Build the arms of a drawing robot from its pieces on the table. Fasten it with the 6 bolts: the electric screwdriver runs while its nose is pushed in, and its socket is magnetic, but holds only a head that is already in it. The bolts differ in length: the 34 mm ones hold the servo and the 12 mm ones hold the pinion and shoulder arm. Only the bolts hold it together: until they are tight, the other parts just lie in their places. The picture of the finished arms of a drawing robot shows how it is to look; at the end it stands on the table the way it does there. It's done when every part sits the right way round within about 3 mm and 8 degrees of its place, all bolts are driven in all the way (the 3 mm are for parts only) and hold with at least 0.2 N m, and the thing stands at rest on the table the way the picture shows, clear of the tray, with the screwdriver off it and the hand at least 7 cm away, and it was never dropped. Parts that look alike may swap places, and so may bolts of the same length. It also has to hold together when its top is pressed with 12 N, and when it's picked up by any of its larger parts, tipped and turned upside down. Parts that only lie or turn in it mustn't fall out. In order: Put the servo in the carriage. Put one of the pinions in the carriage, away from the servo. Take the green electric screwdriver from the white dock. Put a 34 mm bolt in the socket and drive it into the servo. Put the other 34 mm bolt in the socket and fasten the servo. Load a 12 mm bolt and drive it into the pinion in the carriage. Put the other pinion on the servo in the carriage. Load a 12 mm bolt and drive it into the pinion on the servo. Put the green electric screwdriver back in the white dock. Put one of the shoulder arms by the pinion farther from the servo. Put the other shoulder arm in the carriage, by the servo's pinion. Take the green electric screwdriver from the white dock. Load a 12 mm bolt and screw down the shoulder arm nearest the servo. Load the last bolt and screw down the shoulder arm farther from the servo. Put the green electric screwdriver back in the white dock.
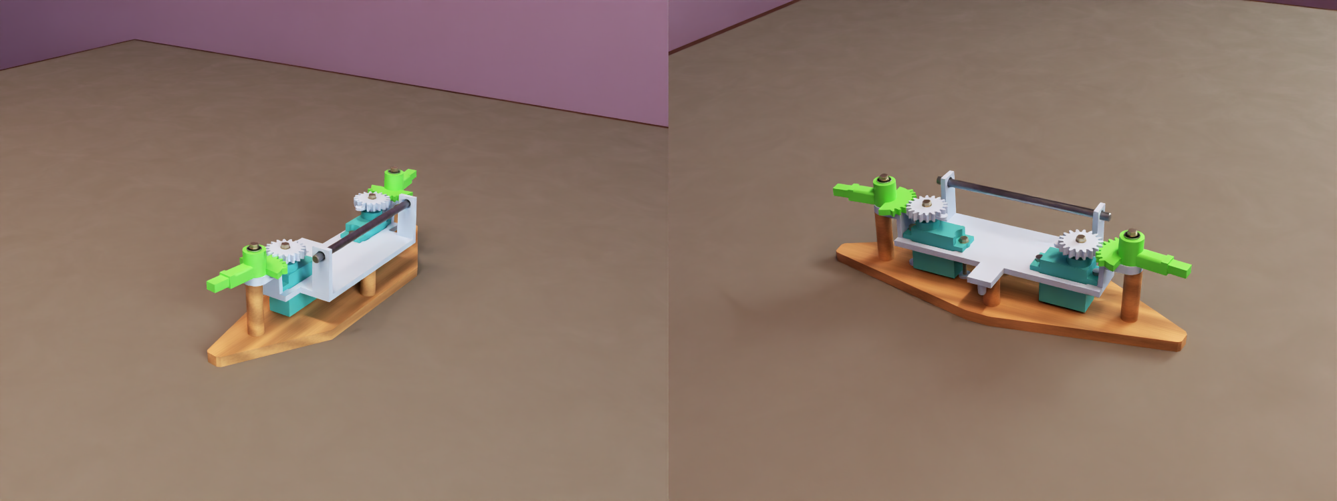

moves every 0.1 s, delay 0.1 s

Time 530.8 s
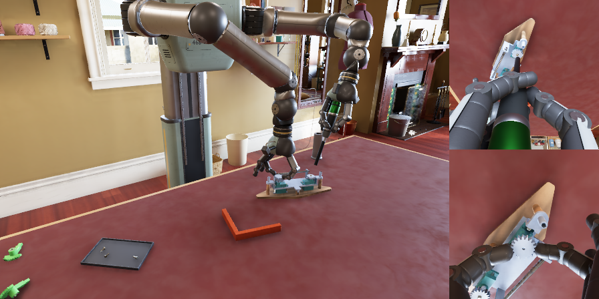C520 R543611469497600499424498564023t500479629i523578645m500519629r477582644e489492454 L587571480468592476555497417022t500510645i523505640m500470649r477502642e614490571

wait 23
Rt500510495
hold
hold
Lt500477488
Rt500509495
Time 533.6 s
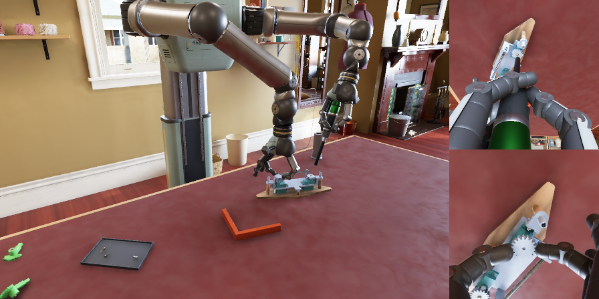C520 R543611469497600499424498564023t500479629i523578645m500519630r477582644e489492454 L587571480468592476555497417022t500510645i523505640m500470649r477502642e614490570

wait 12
R498500500499500499500
R498503500496500498500
R498504500495500498500
R498503501497500499500
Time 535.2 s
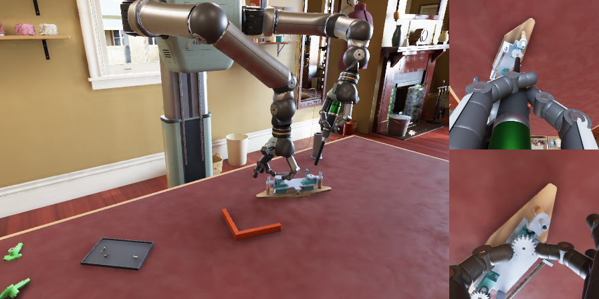C520 R543612469498600495423502564023t500479629i523578645m500519630r477582644e489492455 L587571480468592476555497417022t500510645i523505640m500470649r477502642e614490570

hold
R499500500
hold
hold
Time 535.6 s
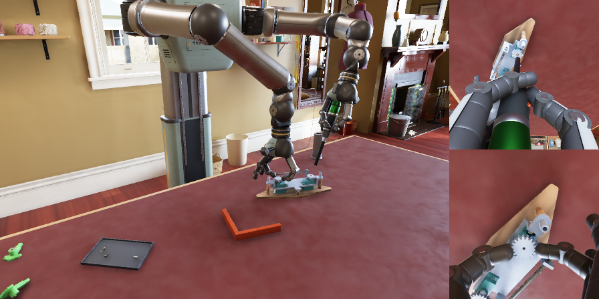C520 R543612469499600494424503564023t500479629i523578645m500519630r477582644e489493455 L587571480468592476555497417022t500510645i523505640m500470649r477502642e614490570

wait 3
R498500501
R498501500
R499501499
hold
R498500501
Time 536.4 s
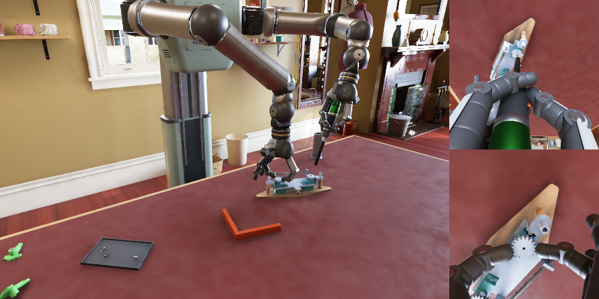C520 R543613469499600494424503564023t500479629i523578645m500519630r477582644e489493455 L587571481468592476555497417022t500510645i523505640m500470649r477502642e614490570

hold
R498501502
hold
R498500501
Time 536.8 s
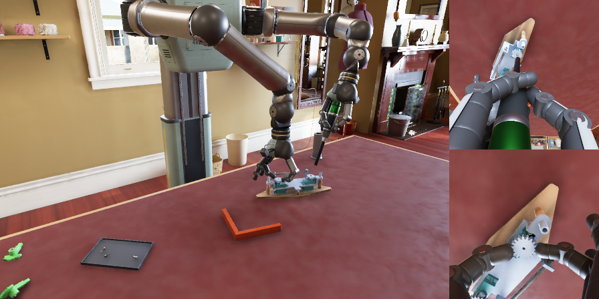C520 R543613469499600494424503565023t500479629i523578645m500519630r477582644e489494455 L587571480468592476555497417022t500510645i523505640m500470649r477502642e614490570

R498500500
R498500499
hold
R498500500
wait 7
Re489526494
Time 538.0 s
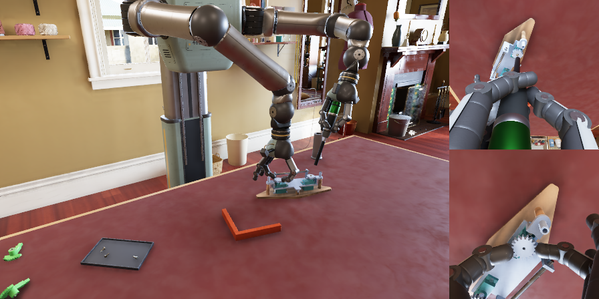C520 R543613469499600494424503564023t500479629i523578645m500519630r477582644e489494455 L587571481468592476555497417022t500510645i523505640m500470649r477502642e614490570

hold
R498500500
hold
hold
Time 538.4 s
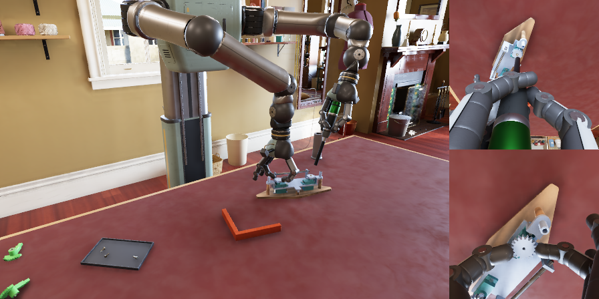C520 R543613469499600494424503564023t500479629i523578645m500519630r477582644e486500453 L587571481468592476555497417022t500510645i523505640m500470649r477502642e614490570

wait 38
Rt500506497m500491496
Rt500501499m500498499
Rt500499500m500501500
hold
Rt500499500m500502500
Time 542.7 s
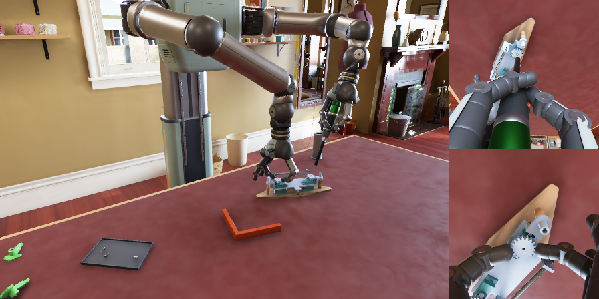C520 R543614469499600494424503564024t500478629i523578645m500520629r477582644e486500453 L587571480468592476555497417022t500510645i523505640m500470649r477502642e614490570

Rt500498500
Rt500495500m500504500
Rt500493500i500510495m500505501r500508495
Rt500495500i500517491r500512492
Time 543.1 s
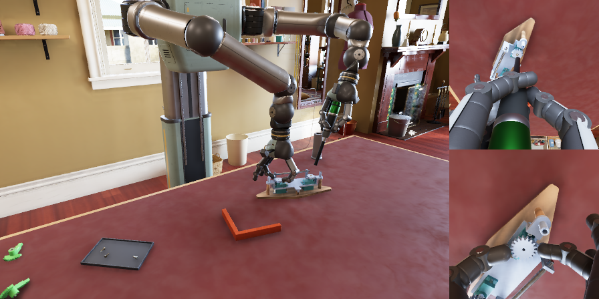C520 R543614469499600494424503564031t500475629i523580644m500523630r477583643e486500453 L587571480468592476555497417022t500510645i523505640m500470649r477502642e614490570

Ri500516490m500503501r500513492
Ri500513491r500512491
Ri500510492r500509493
Rr500506495
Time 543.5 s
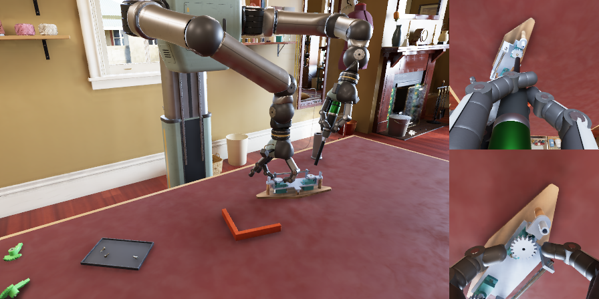C520 R543614469499600494424503564036t500472629i523598633m500526631r477599633e486500453 L587571480468592476555497417022t500510645i523505640m500470649r477502642e614490570

Rr500504497
Ri500502498
R498497500
R498492501
R499486501
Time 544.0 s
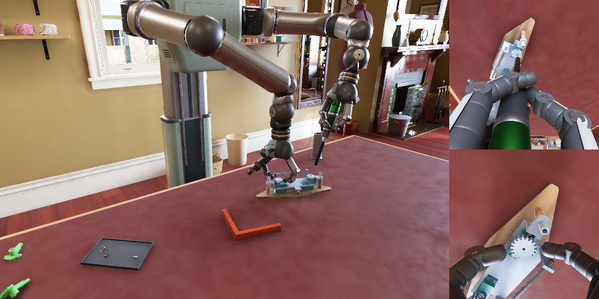C520 R543613469499600494424503564037t500472629i523602629m500526631r477602630e486499453 L587571480468592476555497417022t500510645i523505640m500470649r477502642e614490570

R499482500r500501499
R499483500
R499487500
hold
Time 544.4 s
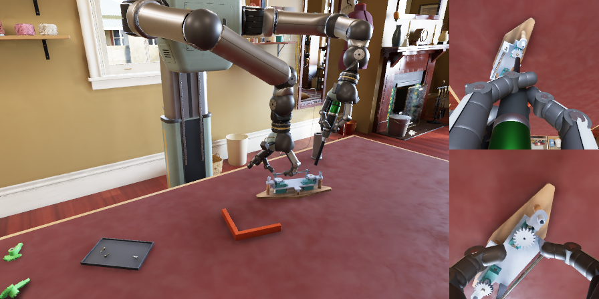C520 R543606469499600494424503564037t500472629i523602629m500526631r477601630e485495451 L587571481468592476555497417022t500510645i523505640m500470649r477502642e614490570

hold
hold
hold
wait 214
R495499498
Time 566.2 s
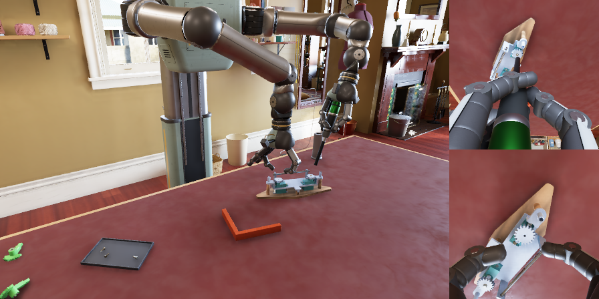C520 R543606469499600494424503564037t500472629i523602629m500526631r477601630e485495451 L587571480468592476555497417022t500510645i523505640m500470649r477502642e614490570

R489499495500499500500t500501500m500499500
R480500489500497500500
R471501484500496501500
R464502479500495501500t500501500m500498500r500501499
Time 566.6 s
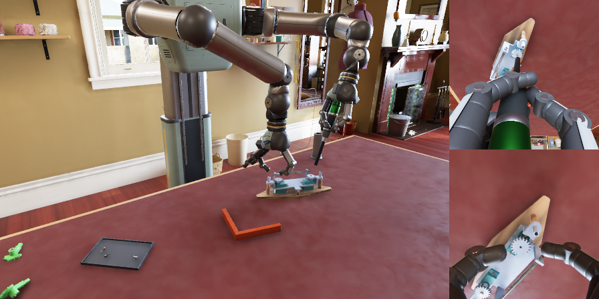C520 R536606465498600494421502562035t500472629i523602629m500525631r477601630e479494446 L587571481468592476555497417022t500510645i523505640m500470649r477502642e614490570

R460503476500495501500t500504499i500497503m500494498r500499500
R458503474500495501500t500508497i500495504m500488495r500497502
R458503474500494501500t500511496i500494505m500484493r500495504e467492482
R458504474500494501500t500511496i500494505m500486494r500495504
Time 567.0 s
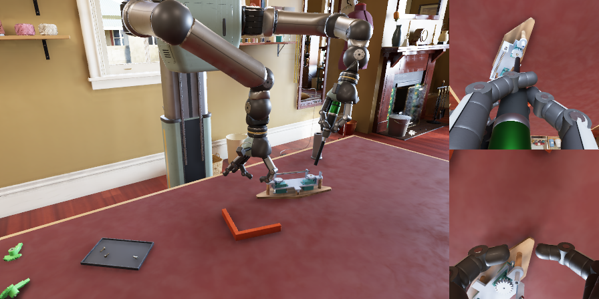C520 R516608453497600494416501554014t500480626i523597633m500512625r477594637e465491437 L587571480468592476555497417022t500510645i523505640m500470649r477502642e614490571

R458503474500494501500t500507498i500494505m500493498r500495503
R458503475501495501500t500496503i500506495m500511506r500507494e460503485
R458503474501495501500t500495504m500511507 Le500501496
R457503475500494501500m500509505e457505490
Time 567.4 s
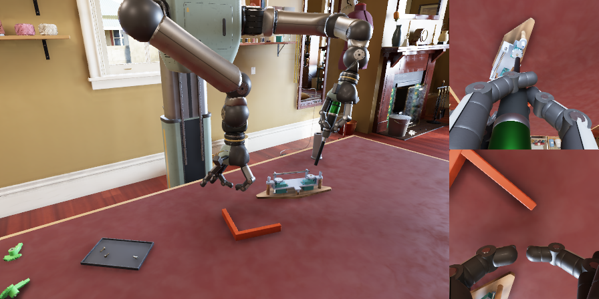C520 R498609441496600494411499547019t500481628i523601631m500517630r477594636e448490432 L587571480468592476555497417022t500510645i523505640m500470649r477502642e614491571

R458502474500494501500t500499501m500502502e454508493 Le500497496
R456505476501495501500
R458501474500495501500t500501500m500499500
R458502475500494501500e461503500
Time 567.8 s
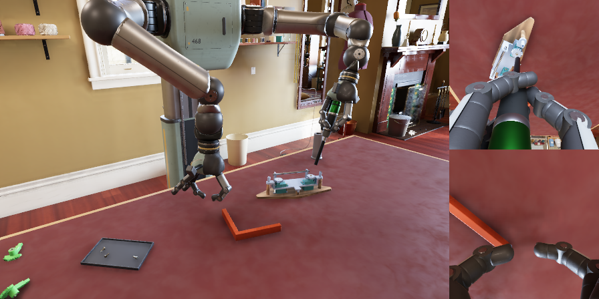C520 R481611432495600495408498540020t500480629i523602629m500518631r477596635e428491429 L587571480468592476555497417022t500510645i523505640m500470649r477502642e614490571

R459500474500494501500t500502500m500499500r500507494
R458502474500495501500m500498499
R458503475500495501500t500504498i500497503m500494497r500504496e464505505
R458504474500494501500t500507497i500494505m500489495r500499501 Le500500496
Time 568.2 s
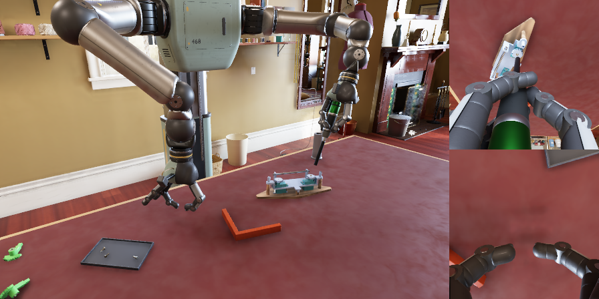C520 R464612421494600495405496532016t500482628i523602630m500515629r477599632e411492431 L587571480468592476555497417022t500510645i523505640m500470649r477502642e614490571

R458504473500494501500t500510495i500494505m500485492r500496504e471503507
R460503474500495501500t500499502i500502498m500503503r500503498e471506509
R459504476500495501500t500496503i500505496r500505496
R460502475500494501500r500506494
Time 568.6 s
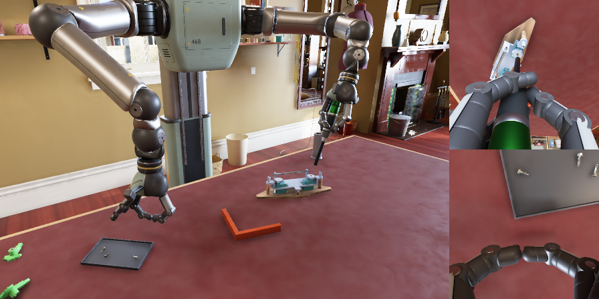C520 R446614410494600495403495524007t500486628i523601631m500511629r477599632e398493435 L587571480468592476555497417022t500510645i523505640m500470649r477502642e614490570

R459502474500494501500
R463503476500495501500r500502498
R468505480500496501500r500504496
R475508486500497501500r500504496e494510503
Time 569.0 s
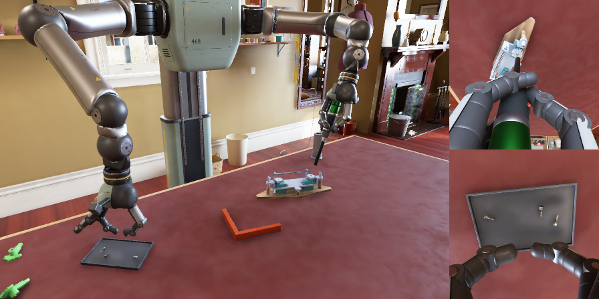C520 R430616399492600495402493516014t500483629i523603629m500515631r477600632e392493438 L587571480468592476555497417022t500510645i523505640m500470649r477502642e614490570

R484510492 Le500500496
R491509497500499500500e502508501
R498505499499499500500
R499504503
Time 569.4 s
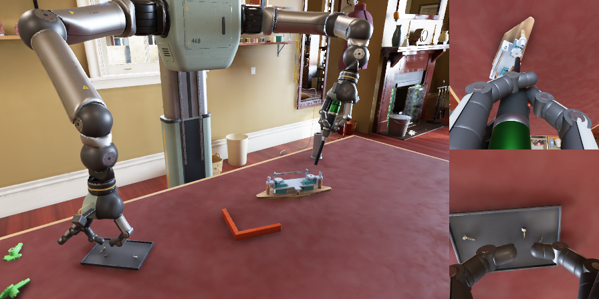C520 R425620397492600495401493514014t500483629i523603629m500515631r477599632e391496438 L587572480468592476555497417022t500510645i523505640m500470649r477502642e613490570

R501499501
hold
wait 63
R499500501500501500500t500501500
R499503501500502500500
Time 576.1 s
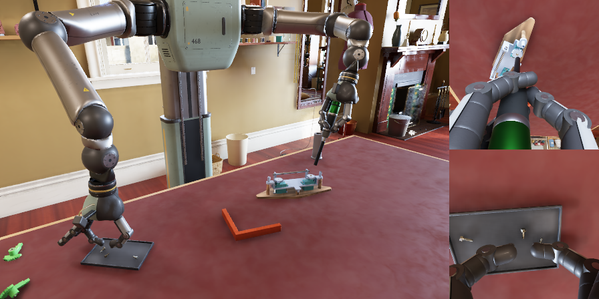C520 R425620397492600494401493514014t500483629i523603629m500515631r477599632e391497438 L587571480468592476555497417022t500510645i523505640m500470649r477502642e613490570

R499506500500503500500m500499500r500502498
R499510499500504500500t500501500
R498512499500505500500
R498510500r500502498
